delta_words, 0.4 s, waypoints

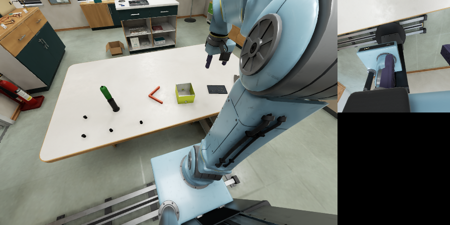R 173 276 448, 0 100 0, 95 0 30, 72. Base. Camera 1407, 0 81 58, 100 0 0

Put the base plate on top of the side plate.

R right 0 B501382500
